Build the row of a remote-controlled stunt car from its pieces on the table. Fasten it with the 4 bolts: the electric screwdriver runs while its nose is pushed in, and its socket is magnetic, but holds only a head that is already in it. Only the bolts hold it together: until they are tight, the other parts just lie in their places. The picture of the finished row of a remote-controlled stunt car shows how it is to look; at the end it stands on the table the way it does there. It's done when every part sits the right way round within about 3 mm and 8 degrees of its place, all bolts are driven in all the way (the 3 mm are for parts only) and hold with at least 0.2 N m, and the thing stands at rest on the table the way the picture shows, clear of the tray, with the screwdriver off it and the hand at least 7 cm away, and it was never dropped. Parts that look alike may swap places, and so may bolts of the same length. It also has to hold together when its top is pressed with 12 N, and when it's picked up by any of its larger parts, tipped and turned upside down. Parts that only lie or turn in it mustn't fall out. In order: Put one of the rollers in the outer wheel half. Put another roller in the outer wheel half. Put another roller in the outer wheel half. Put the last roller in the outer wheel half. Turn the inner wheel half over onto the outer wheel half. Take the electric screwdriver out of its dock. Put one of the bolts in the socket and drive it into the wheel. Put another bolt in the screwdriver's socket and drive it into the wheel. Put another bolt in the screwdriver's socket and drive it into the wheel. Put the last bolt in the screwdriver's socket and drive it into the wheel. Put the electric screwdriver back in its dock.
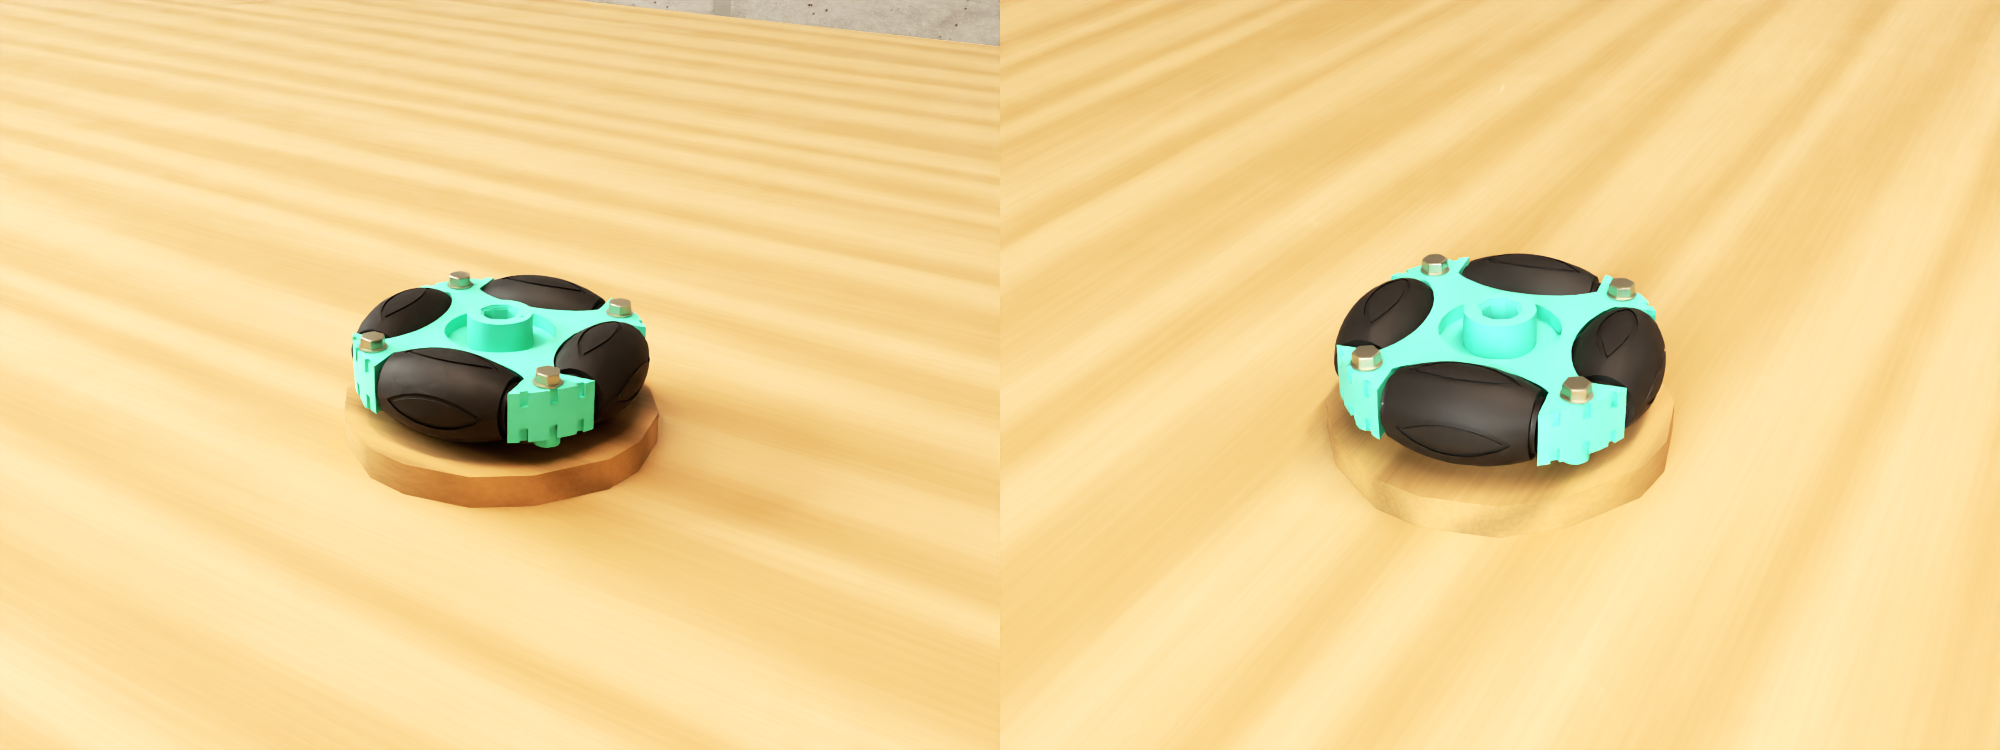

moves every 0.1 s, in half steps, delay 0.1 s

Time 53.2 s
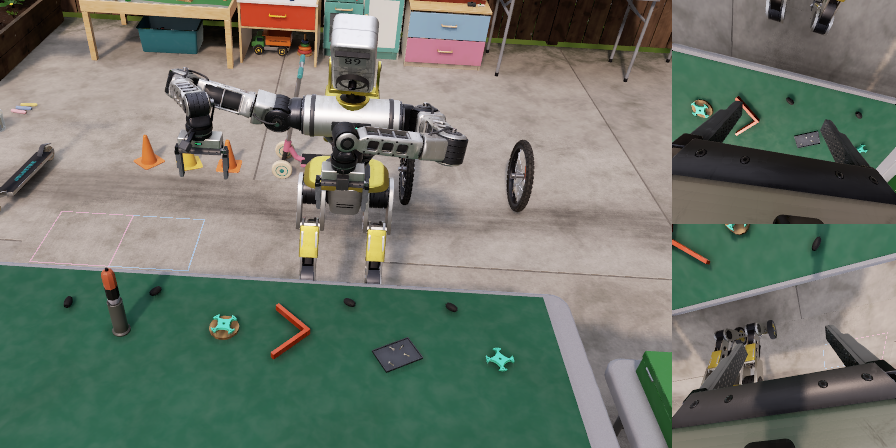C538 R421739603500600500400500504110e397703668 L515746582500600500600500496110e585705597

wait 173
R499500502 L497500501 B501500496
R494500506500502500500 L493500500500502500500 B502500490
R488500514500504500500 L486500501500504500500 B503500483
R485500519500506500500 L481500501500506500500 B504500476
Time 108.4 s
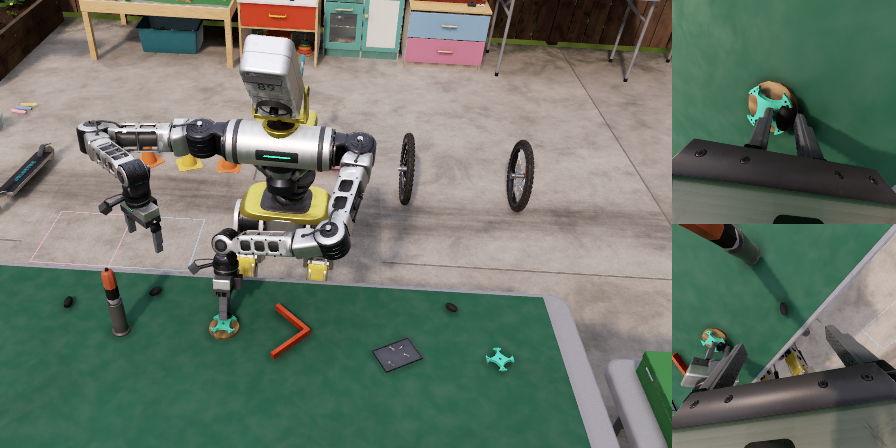C538 R385769568500600500425500566110e342725625 L439814543498594466505534594030e510747550

Re500490500
Le501506498
Re499490502
R500502500
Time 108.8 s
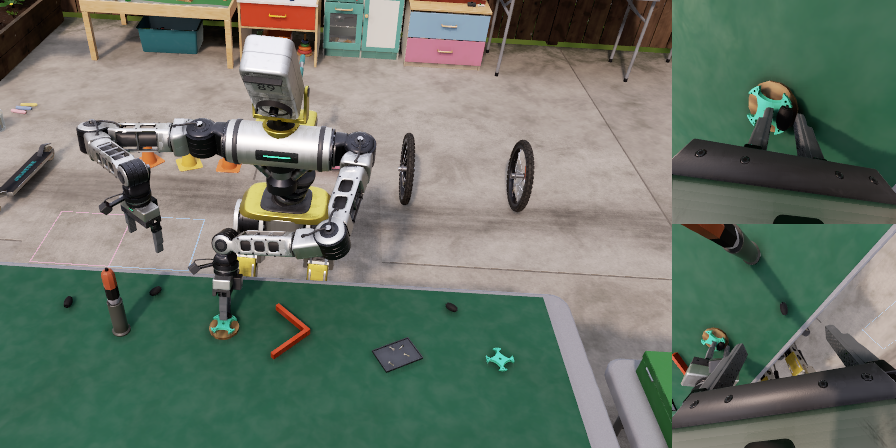C538 R385769568500600500425500566110e342724625 L439814543498594466505534594030e510747550

hold
hold
hold
hold
hold
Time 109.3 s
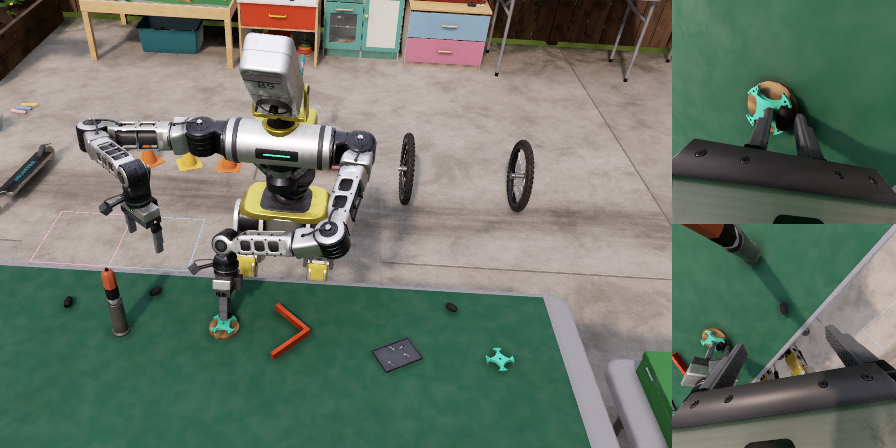C538 R385769567500600500425500566110e342723625 L439813543498594466505534594030e510746550

hold
R500504500500500500494 L500498500
R500512500 L500490500
R499522502500500500483 L501478498
R499536502 L502462501
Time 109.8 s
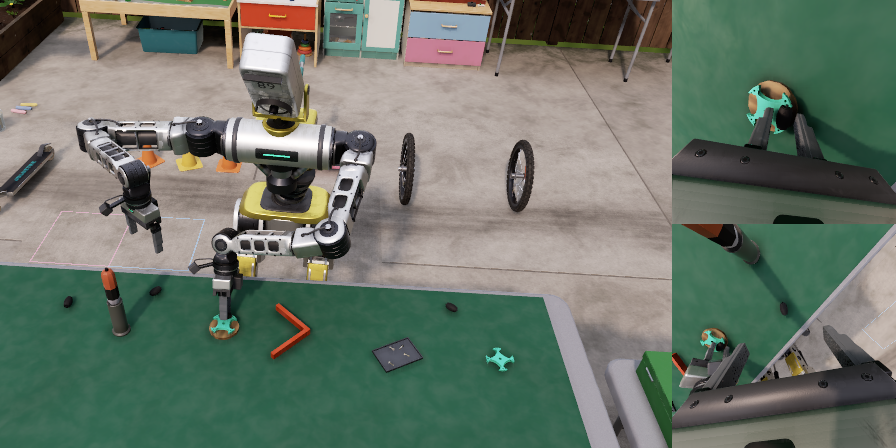C538 R385770567500600500425500566104e342723625 L439812543498594466505534594030e510746550

R499552502500498500476 L510454503500502500500
R500566500500496500500 L525454505501504498500
R501572498499496502484 L543460506503504499500
R503572499 L564474509504506498500
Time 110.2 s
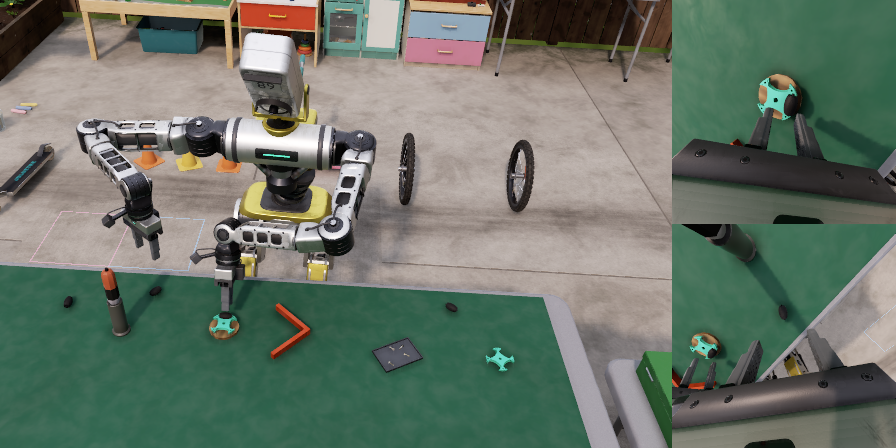C538 R385781568500600500424500565063e342725626 L442803543497594466507534594030e513741548

R503564499498500499495 L579486511505508496500
R500550500 L588494511506510497500
R498536499500498500500 L591498511506510497500
R501524498 L595498511506510494500
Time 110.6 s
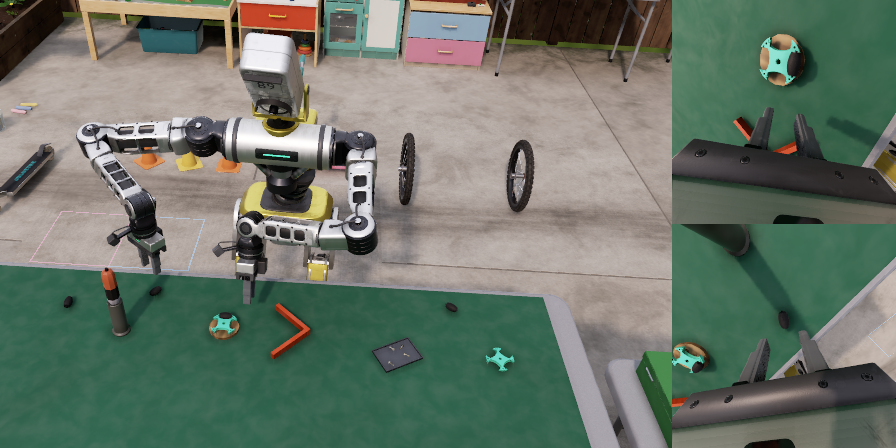C538 R385795568500600499424501565042e342727625 L458799545497595470513530594030e529738546

R501514498 L597500512506510494500
R500506500 L597500512506510497500
L595502511506510497504
L595502511506510497500
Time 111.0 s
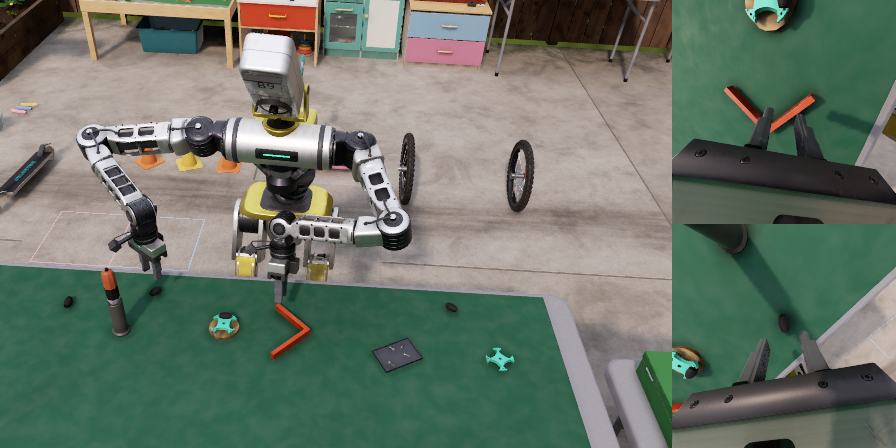C538 R385799567500600500423500564042e342728623 L480799548497596474521526594030e551735549

L594502513507510495500
L591502515506510497500
L589504514506510497500
L591500511506510497500
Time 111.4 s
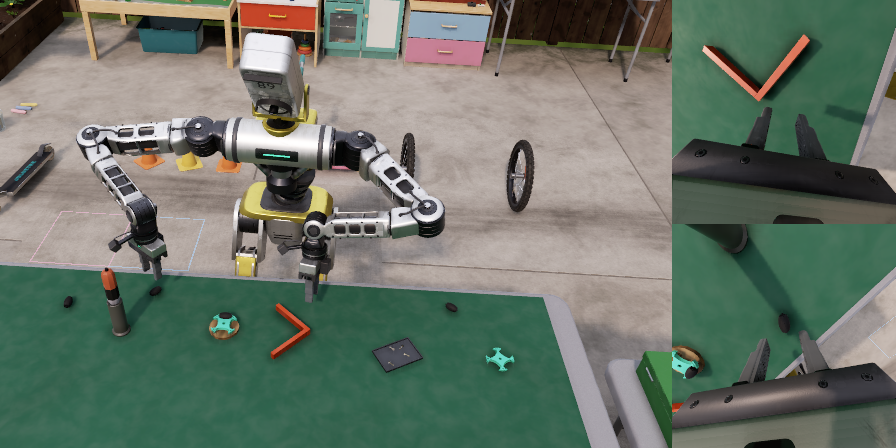C538 R385799567500600500423500564042e342728624 L500799550498598479530521593034e572732560

L592496509506510497500
L593498512505510496500
L593500514506510497500
L593500514506510497500
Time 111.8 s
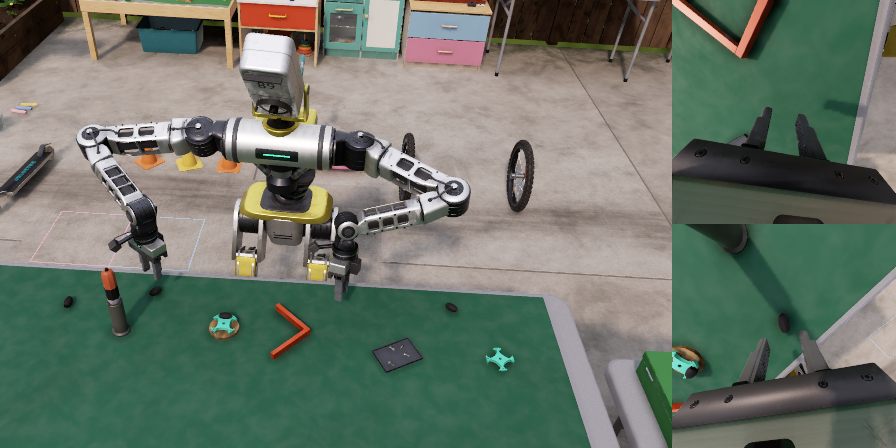C538 R385799567500600499423500564042e342728624 L521799552499599483537516591034e590728578

L594500513505510499508
L594502513505510499500
L594502513506510497500
L596500514506512497500
